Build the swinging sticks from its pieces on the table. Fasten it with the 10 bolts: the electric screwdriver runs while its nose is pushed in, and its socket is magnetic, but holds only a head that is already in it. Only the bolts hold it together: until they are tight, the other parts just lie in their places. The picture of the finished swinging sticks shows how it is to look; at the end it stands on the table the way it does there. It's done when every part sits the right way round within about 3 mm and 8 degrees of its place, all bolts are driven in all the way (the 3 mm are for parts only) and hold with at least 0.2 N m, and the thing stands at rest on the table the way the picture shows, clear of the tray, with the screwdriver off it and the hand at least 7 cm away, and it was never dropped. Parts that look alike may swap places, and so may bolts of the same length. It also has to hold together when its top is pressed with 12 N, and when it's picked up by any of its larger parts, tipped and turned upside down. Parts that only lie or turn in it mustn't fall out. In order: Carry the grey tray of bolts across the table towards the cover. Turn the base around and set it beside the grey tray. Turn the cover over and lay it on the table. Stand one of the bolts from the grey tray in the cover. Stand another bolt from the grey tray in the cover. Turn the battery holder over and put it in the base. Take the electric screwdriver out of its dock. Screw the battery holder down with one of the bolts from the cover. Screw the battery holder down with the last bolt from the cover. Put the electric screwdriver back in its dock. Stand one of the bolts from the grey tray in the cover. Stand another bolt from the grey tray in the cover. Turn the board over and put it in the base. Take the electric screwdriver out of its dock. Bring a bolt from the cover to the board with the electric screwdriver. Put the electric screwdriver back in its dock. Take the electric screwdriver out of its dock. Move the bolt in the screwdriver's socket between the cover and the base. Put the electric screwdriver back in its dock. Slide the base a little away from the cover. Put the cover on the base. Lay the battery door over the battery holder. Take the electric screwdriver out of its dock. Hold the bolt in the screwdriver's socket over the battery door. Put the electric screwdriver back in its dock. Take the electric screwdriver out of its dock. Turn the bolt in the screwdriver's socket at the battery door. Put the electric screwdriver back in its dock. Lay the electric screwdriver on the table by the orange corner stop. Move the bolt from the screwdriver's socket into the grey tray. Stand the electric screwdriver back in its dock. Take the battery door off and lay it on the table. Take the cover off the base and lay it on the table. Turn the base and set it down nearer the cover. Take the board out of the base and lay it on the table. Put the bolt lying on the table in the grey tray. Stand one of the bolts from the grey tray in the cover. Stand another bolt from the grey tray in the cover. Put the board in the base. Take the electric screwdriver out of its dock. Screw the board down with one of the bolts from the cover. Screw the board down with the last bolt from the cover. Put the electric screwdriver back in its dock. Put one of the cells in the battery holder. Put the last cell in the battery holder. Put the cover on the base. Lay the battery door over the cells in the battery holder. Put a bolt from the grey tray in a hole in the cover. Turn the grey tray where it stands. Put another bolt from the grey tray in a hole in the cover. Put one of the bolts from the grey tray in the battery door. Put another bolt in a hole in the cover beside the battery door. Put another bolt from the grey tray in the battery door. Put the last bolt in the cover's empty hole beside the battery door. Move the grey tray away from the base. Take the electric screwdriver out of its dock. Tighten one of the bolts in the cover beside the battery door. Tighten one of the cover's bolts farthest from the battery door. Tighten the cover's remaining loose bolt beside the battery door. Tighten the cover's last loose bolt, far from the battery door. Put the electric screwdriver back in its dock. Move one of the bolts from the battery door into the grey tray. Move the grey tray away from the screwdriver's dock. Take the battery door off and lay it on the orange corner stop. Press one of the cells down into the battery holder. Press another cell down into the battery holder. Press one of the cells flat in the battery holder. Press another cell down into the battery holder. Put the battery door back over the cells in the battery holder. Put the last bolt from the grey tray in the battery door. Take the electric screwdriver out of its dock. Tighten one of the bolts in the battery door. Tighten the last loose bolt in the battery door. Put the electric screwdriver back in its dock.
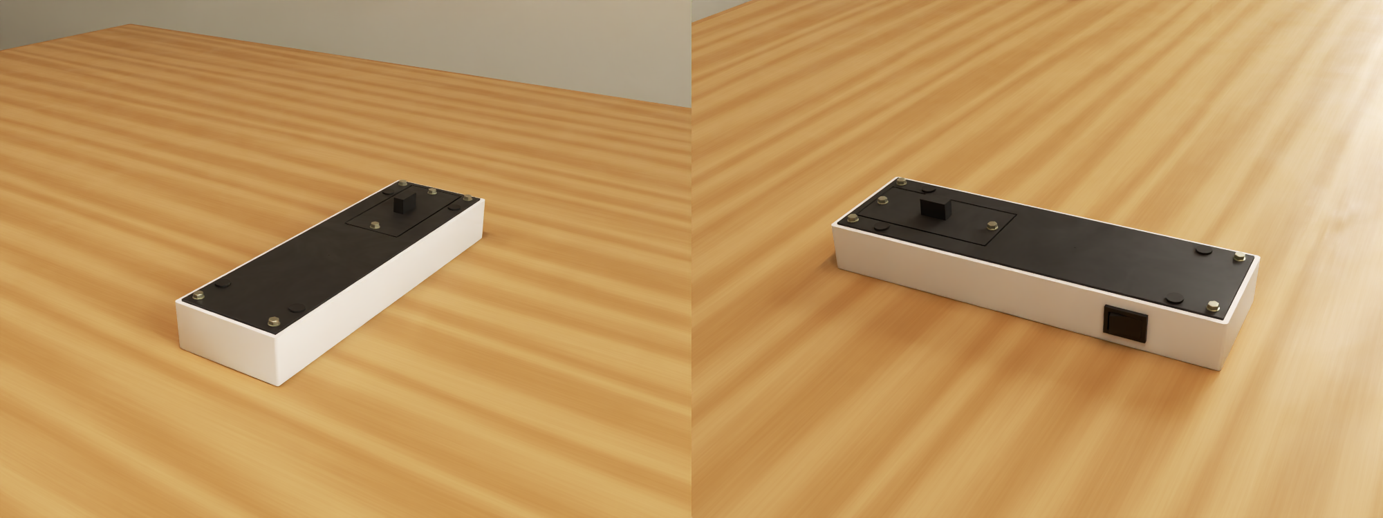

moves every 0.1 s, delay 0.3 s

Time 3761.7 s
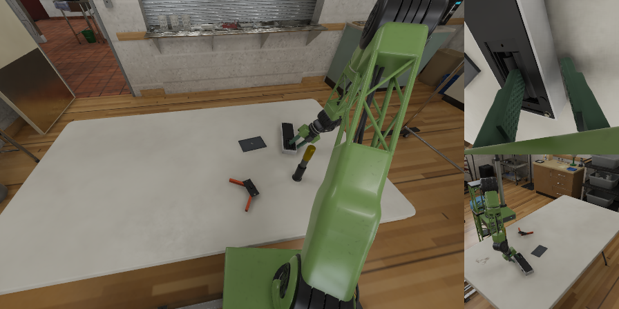C548 R587684436450587507586550488042e600524385 E502548

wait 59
R501500500
R501499500
R500499500
R500498500
hold
hold
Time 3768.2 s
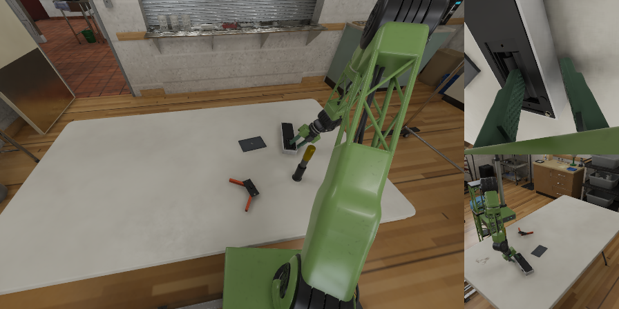C548 R587684436451587507586550487041e600524384 E502548

hold
hold
hold
hold
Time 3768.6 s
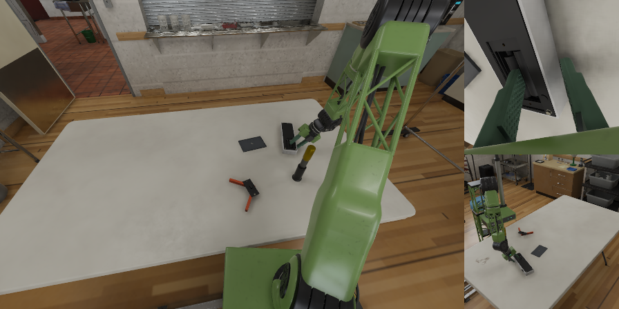C548 R587683436451587507586550487041e600523384 E502548

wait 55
R499500500
hold
R498500500500499500500
R498499500500498500500
hold
R500500500500499500500
R499501500
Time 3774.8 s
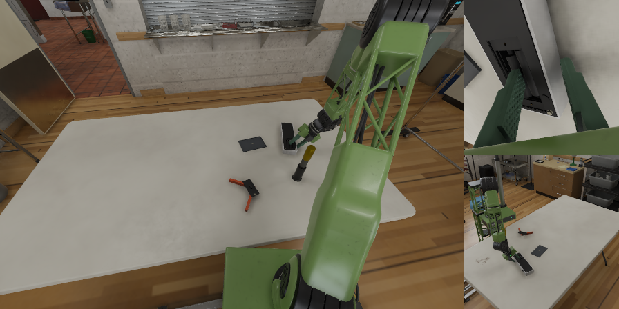C548 R587683436451587506586550488041e600523384 E502548

R499501500500499500500
hold
R500500500500499500500
R500500500500499500496
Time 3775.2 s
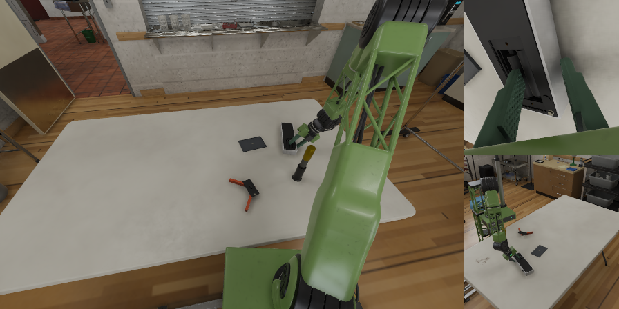C548 R586683436451587506586550489041e599523384 E502548

hold
hold
hold
hold
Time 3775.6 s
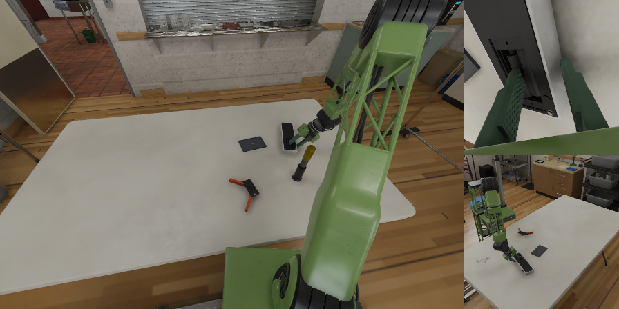C548 R586683436451587505586550491037e599524385 E502548

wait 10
R500501500
R500502500
hold
R500501500
hold
R501501500
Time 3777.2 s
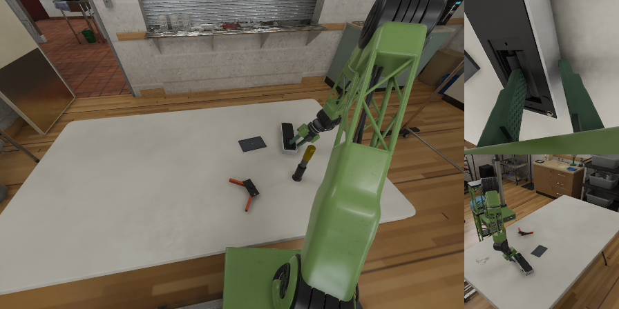C548 R586684436451587505586550491037e599524385 E502548

R501502500
hold
hold
hold
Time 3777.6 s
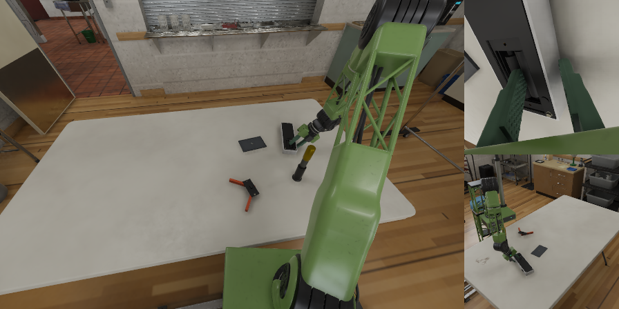C548 R587684436450587505586550491038e600524385 E502548

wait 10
R501502500500500499495
hold
hold
hold
hold
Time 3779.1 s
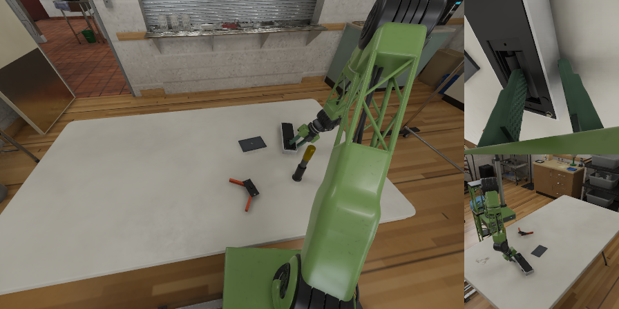C548 R587684436450587505586550491036e600524385 E502548

R501502500500500500507
hold
hold
hold
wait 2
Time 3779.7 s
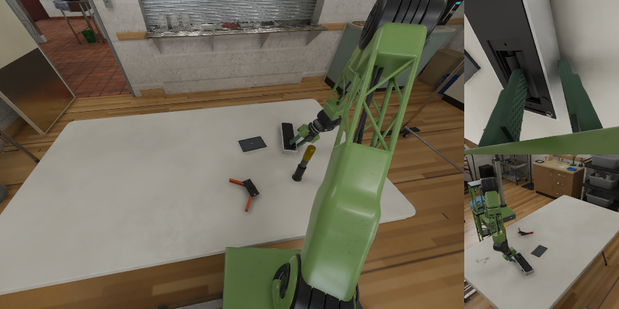C548 R587684436450586505586551491036e600524385 E502548

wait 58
R501502501
R501501501
hold
hold
hold
hold
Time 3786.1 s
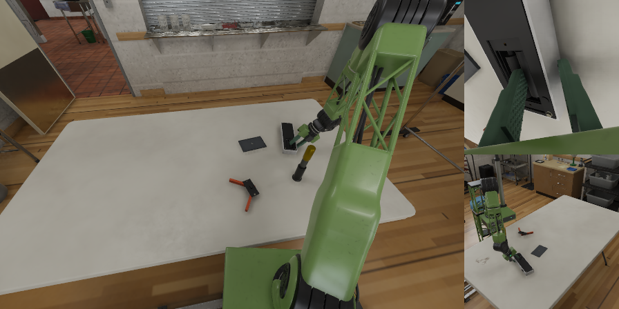C548 R587684436450586505586551491035e600524385 E502548

hold
hold
hold
hold
hold
hold
hold
hold
hold
hold
hold
hold
hold
hold
hold
hold
R501501500
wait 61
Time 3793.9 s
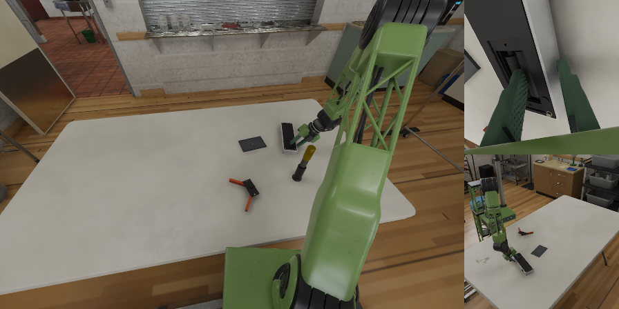C548 R587683436450586505586550491034e600524385 E502548

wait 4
R501501500500500499514
R501500500500500499509
R502498500
hold
R500499499500500499500
R499500500
R499499500500500498500
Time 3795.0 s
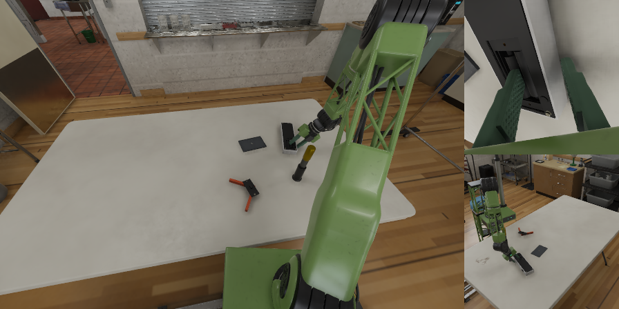C548 R587683436450587505586550491043e600524385 E502548

hold
R499500499499500498500
R500501500
R500501501500500499500
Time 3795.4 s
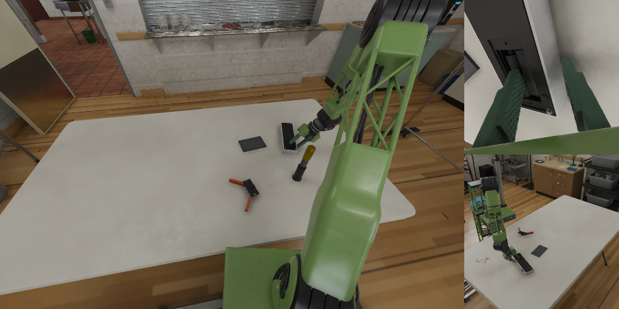C548 R587683435452588505587548491043e599523384 E502548

R501501500500500499500
R500500500500500499500
R500499500500500499500
R500500499
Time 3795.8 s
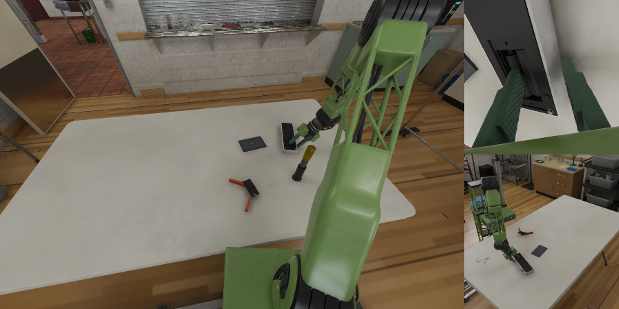C548 R587683436454589505588546490043e598523384 E502548

hold
hold
hold
hold
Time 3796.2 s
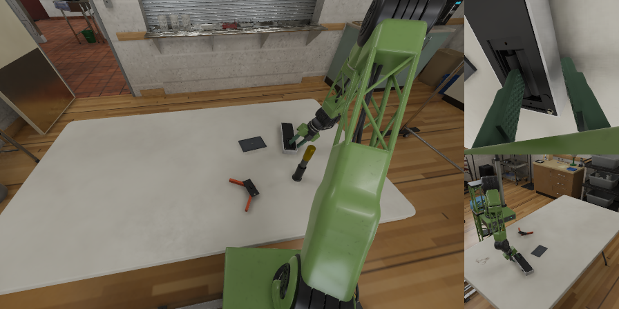C548 R587683435455589504589545490043e597522384 E502548

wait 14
R499501500
R498502500
R498502500
R499502501
hold
R499501501
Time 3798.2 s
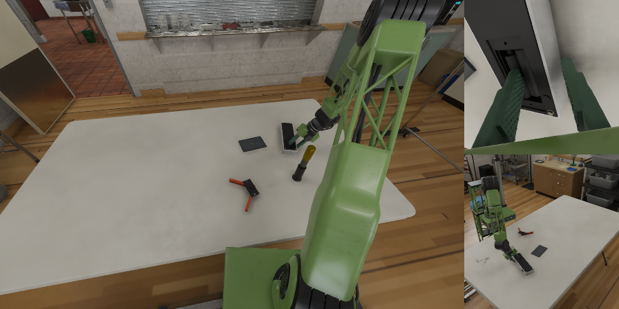C548 R587683435455589504589545490043e597522384 E502548

R499501500
hold
hold
hold
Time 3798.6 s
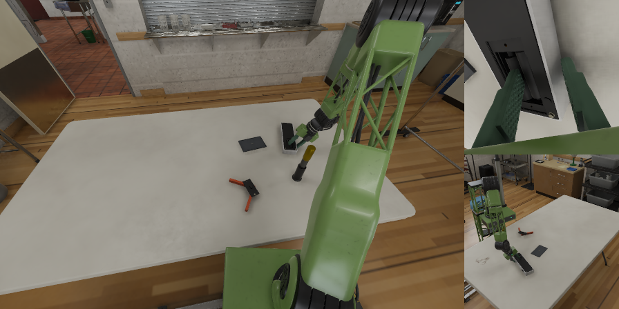C548 R586684436455589504589545490043e597523385 E502548

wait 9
R500500500500500500494
hold
hold
hold
